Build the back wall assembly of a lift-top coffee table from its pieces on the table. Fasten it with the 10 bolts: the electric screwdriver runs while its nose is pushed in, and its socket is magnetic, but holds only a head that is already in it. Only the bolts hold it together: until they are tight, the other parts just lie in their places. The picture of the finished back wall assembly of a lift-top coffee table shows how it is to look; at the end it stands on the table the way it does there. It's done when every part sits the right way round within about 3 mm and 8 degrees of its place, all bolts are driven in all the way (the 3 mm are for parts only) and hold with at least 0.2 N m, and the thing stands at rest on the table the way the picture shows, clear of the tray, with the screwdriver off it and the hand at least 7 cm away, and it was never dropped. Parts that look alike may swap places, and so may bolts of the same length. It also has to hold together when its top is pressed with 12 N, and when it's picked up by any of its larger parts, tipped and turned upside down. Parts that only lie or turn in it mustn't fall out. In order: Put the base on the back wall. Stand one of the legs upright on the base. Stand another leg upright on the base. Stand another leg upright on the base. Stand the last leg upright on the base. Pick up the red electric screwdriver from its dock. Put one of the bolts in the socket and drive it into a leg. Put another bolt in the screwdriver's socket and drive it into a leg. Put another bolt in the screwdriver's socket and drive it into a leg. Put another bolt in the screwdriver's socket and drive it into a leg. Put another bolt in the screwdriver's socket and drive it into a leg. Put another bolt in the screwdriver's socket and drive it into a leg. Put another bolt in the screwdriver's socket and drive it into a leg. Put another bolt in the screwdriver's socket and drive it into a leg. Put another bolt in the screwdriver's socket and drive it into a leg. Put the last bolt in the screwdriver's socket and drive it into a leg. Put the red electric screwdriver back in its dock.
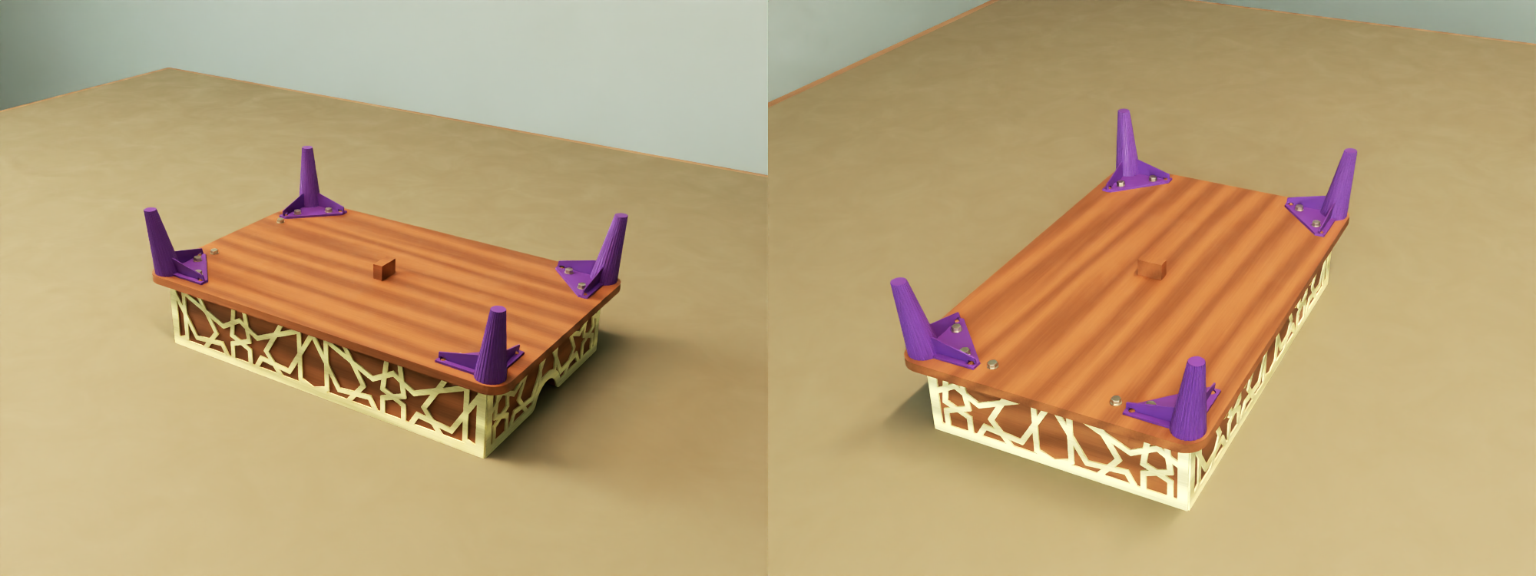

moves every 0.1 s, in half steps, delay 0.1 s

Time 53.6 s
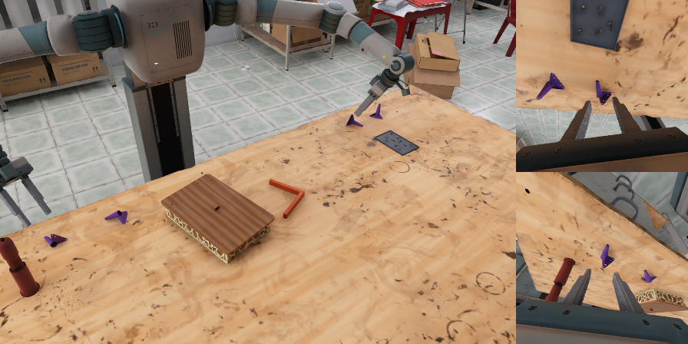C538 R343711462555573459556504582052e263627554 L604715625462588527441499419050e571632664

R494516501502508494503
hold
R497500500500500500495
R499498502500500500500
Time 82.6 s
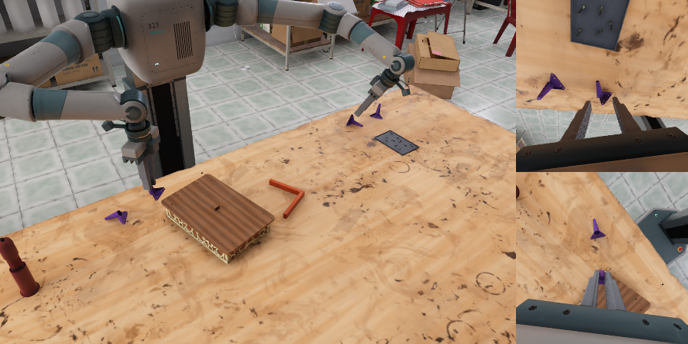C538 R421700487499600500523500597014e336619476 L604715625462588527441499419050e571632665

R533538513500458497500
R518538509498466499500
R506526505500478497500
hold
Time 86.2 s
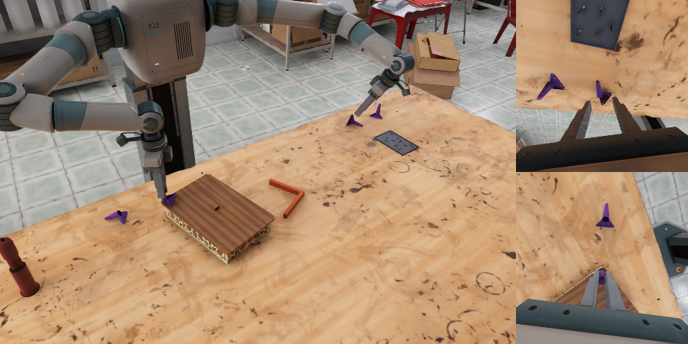C538 R427710489499600499498501600014e346625474 L604715625462588527441499419050e571632665

hold
hold
hold
R498500503
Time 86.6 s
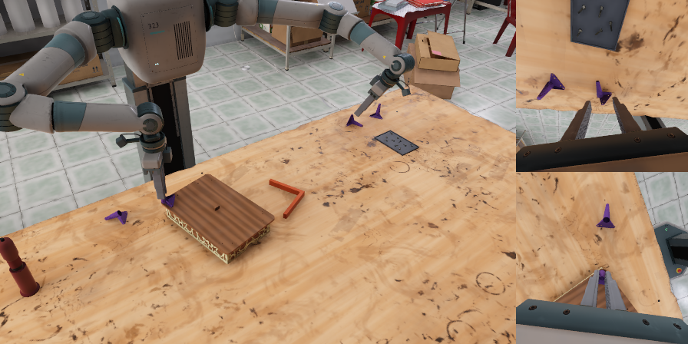C538 R426711489499600499497501600014e345625474 L604715625462588527441499419050e571632665

R498500506
hold
R499502502
R497502498
R498502496
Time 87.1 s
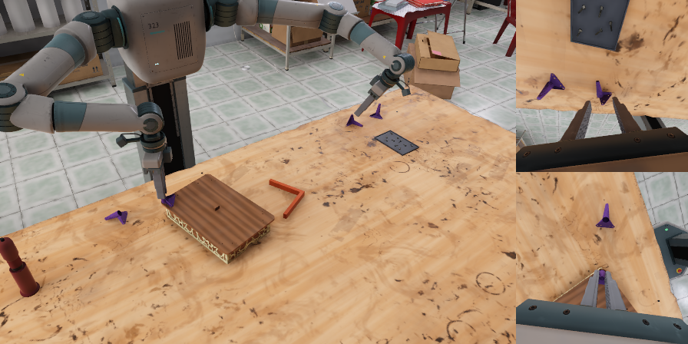C538 R426711489499600499497501600014e345625474 L604715625462588527441499419050e571632665

R497502498
hold
R498500503
hold
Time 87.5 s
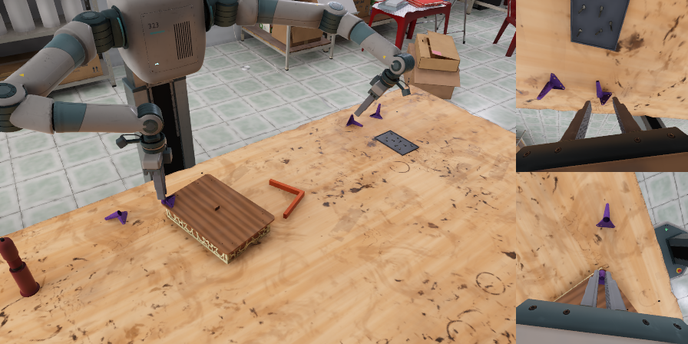C538 R426711489499600499497501600014e345626474 L604715625462588527441499419050e571632665

hold
hold
R497500500500500500500
hold
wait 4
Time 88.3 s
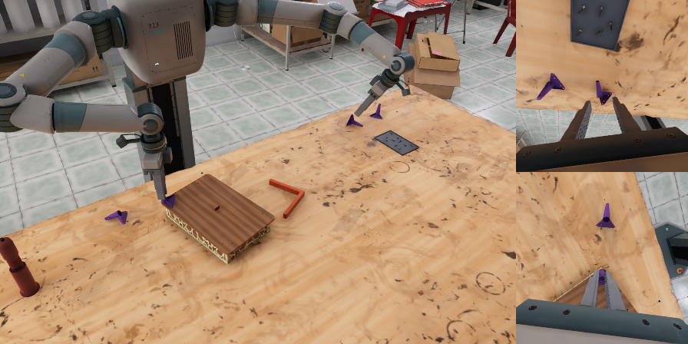C538 R426711489499600499497501600014e345626474 L604715625462588527441499419050e571632665

hold
hold
hold
hold
hold
R497500500500500500516
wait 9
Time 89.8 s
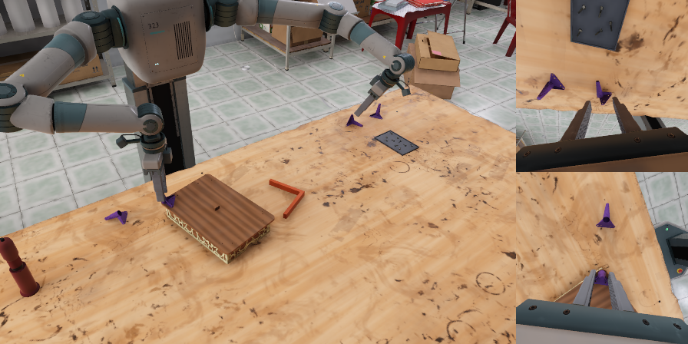C538 R426711489499600499497501600030e345626474 L604715625462588527441499419050e571632665

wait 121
L497498500500500500491
L498510503
L501530506500500500492
L501546508
L501556508
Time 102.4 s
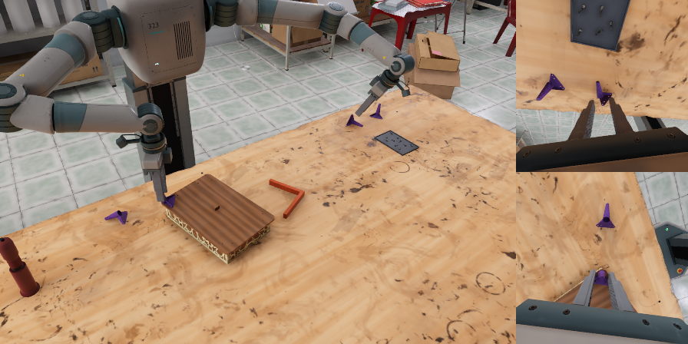C538 R426711489499600499497501600030e345626474 L605717626462588527441499419034e571632664

L499554507
L499546504
L500540503
L499536502
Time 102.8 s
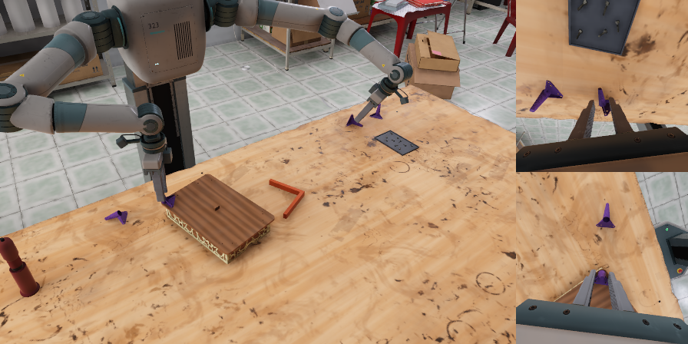C538 R426711489499600499497501600030e345626474 L605725627461588527441499419034e571636662

L499528502
hold
hold
hold
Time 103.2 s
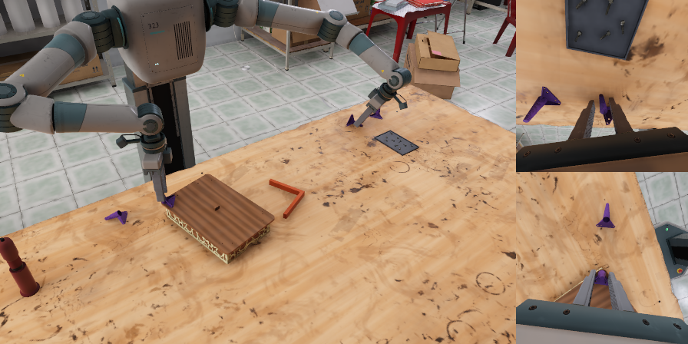C538 R426711489499600499497501600030e345626474 L605730627462588527441499419034e571638660

hold
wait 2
L497496500500500500466
hold
hold
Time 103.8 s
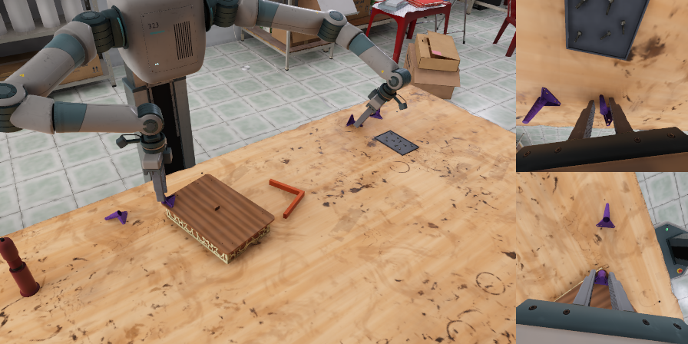C538 R426711489499600499497501600030e345626474 L605731627462588527441499419022e571638660

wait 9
R499494502 L497494500
R499474502e504482498 L499474502
R498452503 L498452503498500499500
R498430503 L496440505491502498500
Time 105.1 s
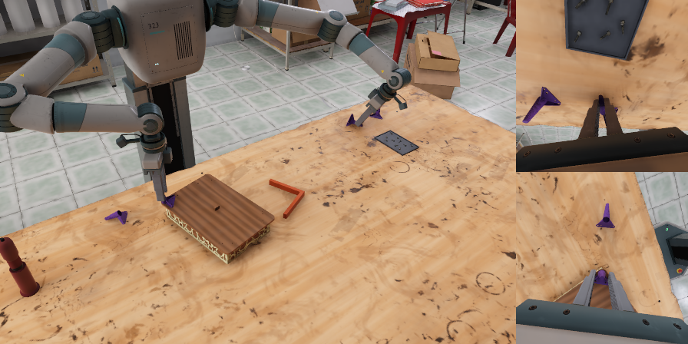C538 R426711489499600499497501600030e345625474 L605730627462588527441499419013e571638660

R495420504 L494444505481506498500
R496420502 L492458504470510497500
R497428500 L493474499460514497500
R497448500 L494484498454516494500
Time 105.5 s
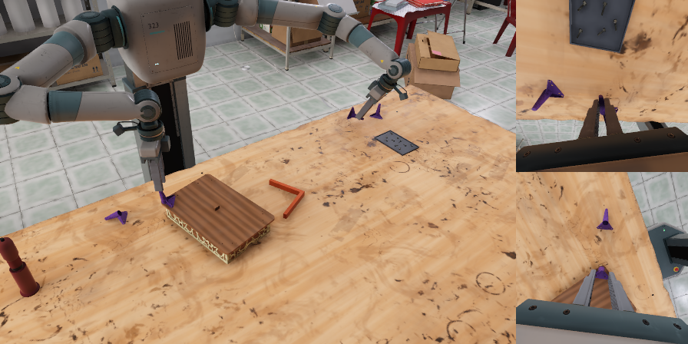C538 R426700490499600498497502600030e344619474 L605722627463590522439494421013e570633668

L496490495451516495500
L496490495451516492500
L496490495452516490500
L496490495450516489500
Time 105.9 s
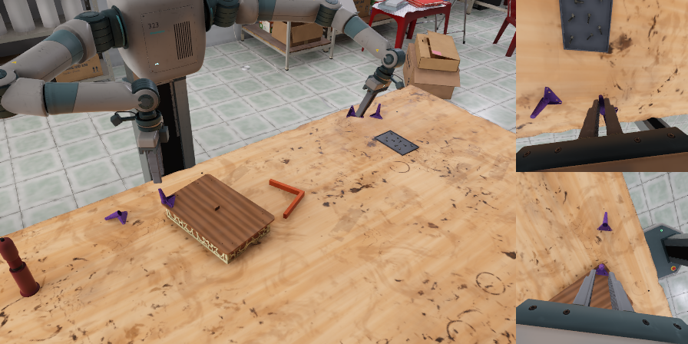C538 R426694490499600499497501600030e344616474 L605721627467594502432478430013e568629681

L496490495451518488500
L498492496451518488500
L498490496453516486500
L497490498451516485500
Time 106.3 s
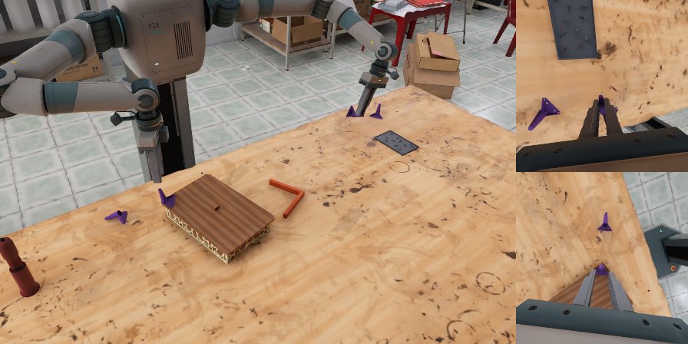C538 R426694490499600499497501600030e344616474 L604720626472594481425466444013e564625691

L497490498452516483500
L496490499453516482500
L497490498453514482500
L496490499453514479500
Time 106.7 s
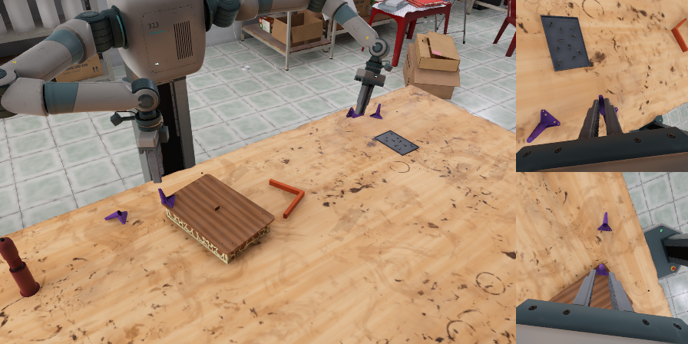C538 R426694490499600499497501600030e344616474 L604719625477589461417460460013e560621699

L497490500453514479500
L497490500454514477500
L497490500456512476500
L497490500456512476500
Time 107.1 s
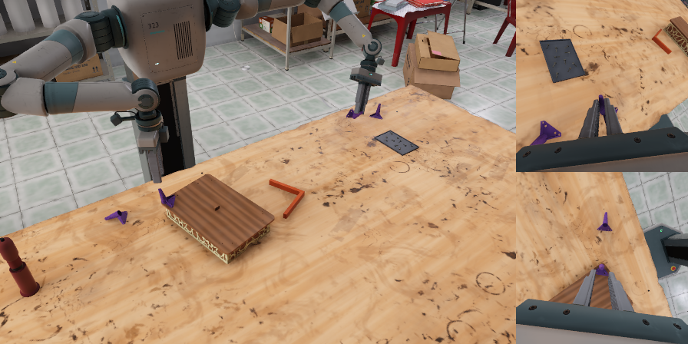C538 R426694490499600499497501600030e344616474 L604718625482579442411462476013e557617704

L497490500455510473500
L499490502455510473500
L499490502456510471500
L502492501458508473500
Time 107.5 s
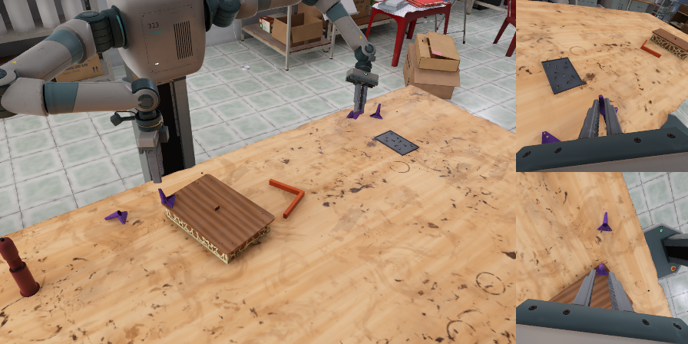C538 R426694490499600499497501600030e344616474 L604717625487566426405470489013e555617707

L500496500460506474500
L499504504469504478500
L498514506478504483500
L496528505487502490500
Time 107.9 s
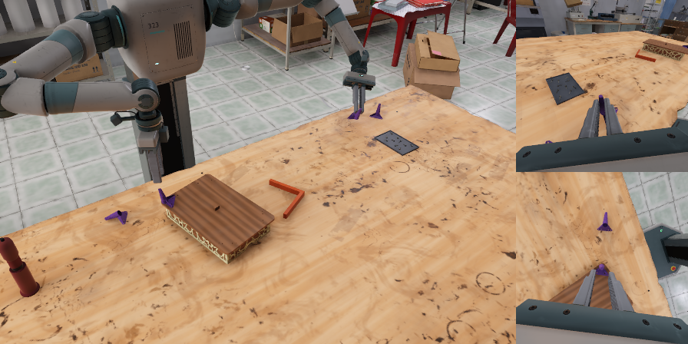C538 R426694490499600499497501600030e344616474 L604716625492551414402481498013e556619705

L496536505
L495532504
hold
hold
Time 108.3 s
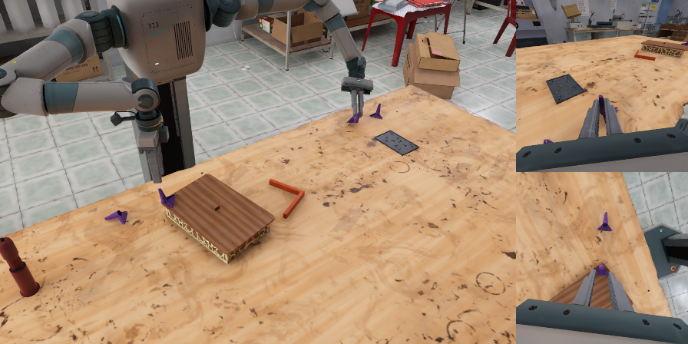C538 R426694490499600499497501600030e344616474 L604721626493546412401485500013e558623702

L497500500
hold
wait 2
L497500500
L497502500
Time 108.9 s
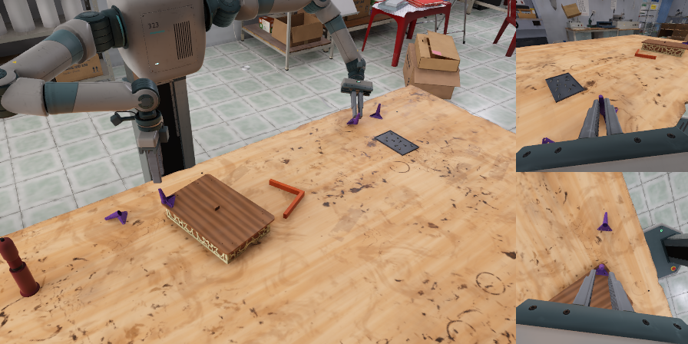C538 R426694490499600499497501600030e344616474 L604722626493546412401485500013e558624702

L497504500
L497506500
L497508500
L496508502
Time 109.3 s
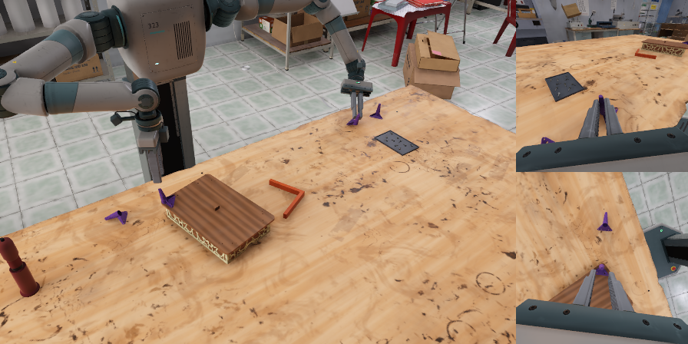C538 R426694490499600499497501600030e344616474 L604723626493546412401485500013e558624701

L498508503
L499506502
L499508502
L497508500
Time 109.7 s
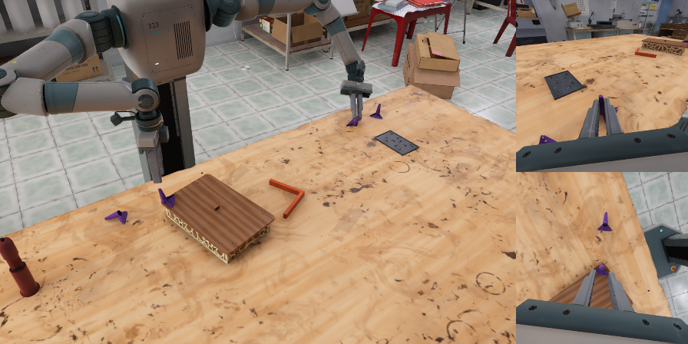C538 R426694490499600499497501600030e344616474 L604725626493546412401485500013e559626700

L497498500
hold
hold
hold
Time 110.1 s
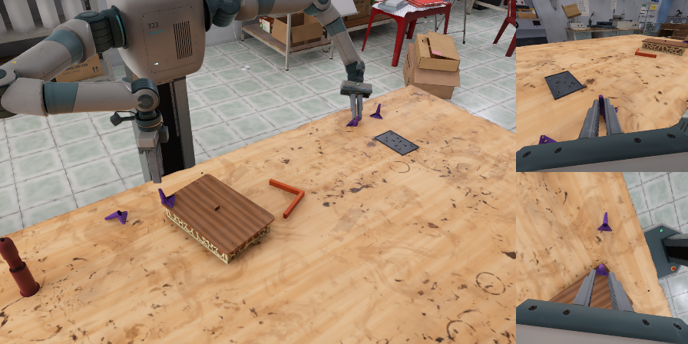C538 R426694490499600499497501600030e344616474 L604725626493546411401485500013e559626700

hold
hold
L499498502500500500522
hold
hold
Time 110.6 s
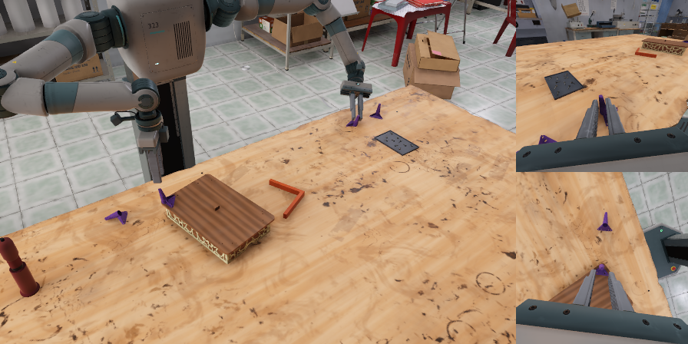C538 R426694490499600499497501600030e344616474 L604725626493546411401485500032e559626700

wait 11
L497488500
L497464500
L497444500502502497500
L498438499507506488500
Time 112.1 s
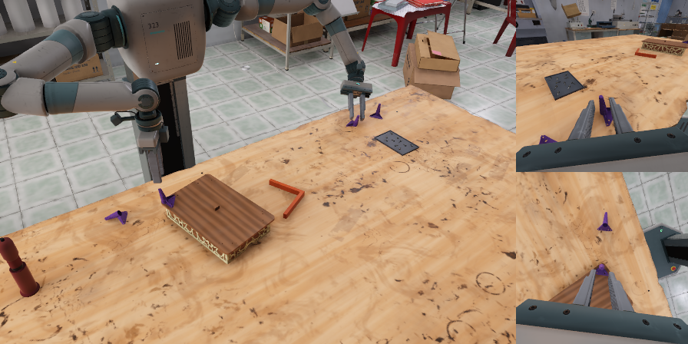C538 R426694490499600499497501600030e344616474 L604724626493546411401485500035e558625701

L497448498510512477504
L497468498515518468500
L497482498517522462500
L497492498518526461500
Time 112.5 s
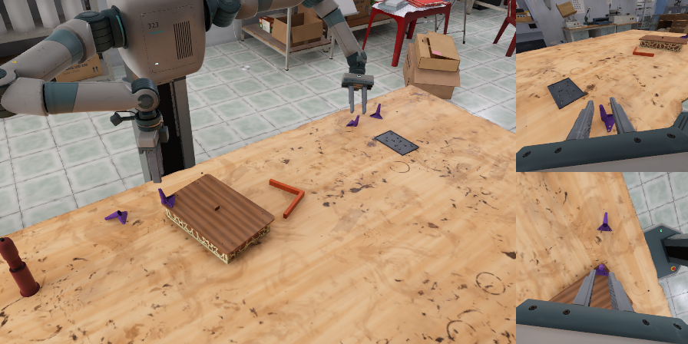C538 R426694490499600499497501600030e344616474 L604716626493550414400494504039e555618706

L498496499519528459500
L498496499519530459500
L497496500519530459500
L497494500519530462500
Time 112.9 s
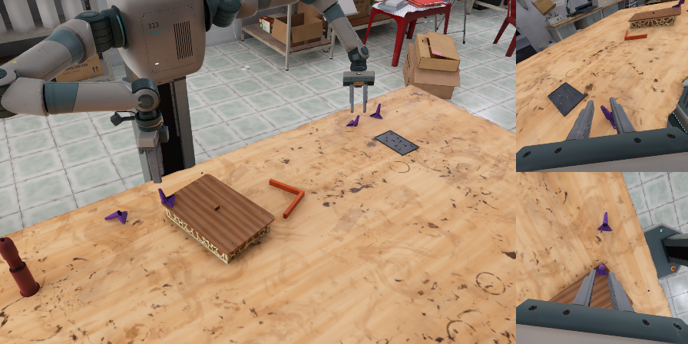C538 R426694490499600499497501600030e344616474 L603716625493560420403513518039e554615708

L500494500519530462500
L500496500521532463500
L500496500520534465504
L498496499520536465500
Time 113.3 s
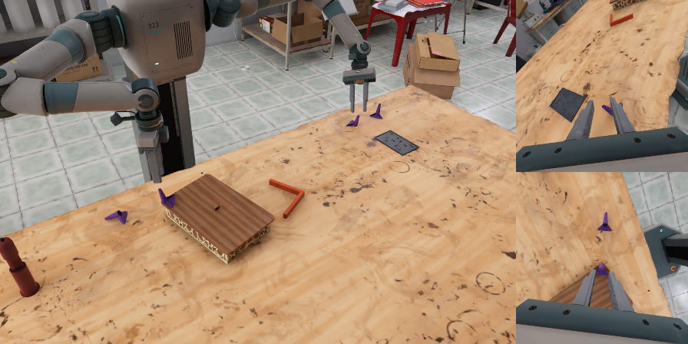C538 R426694490499600499497501600030e344616474 L603715625494569428411529535039e553613710

L498496499520536465500
L500496500520536468500
L499496502520536468500
L499496502520538470500
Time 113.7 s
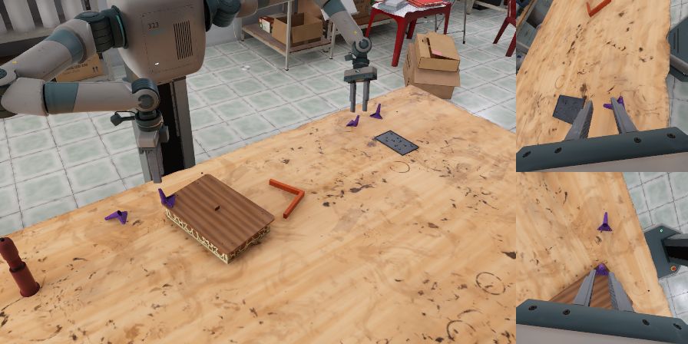C538 R426694490499600499497501600030e344616474 L604715625495577437426540555043e553611710

L497496500520540470500
L497496500519540472500
L497496500521542473504
L497496500521542473500
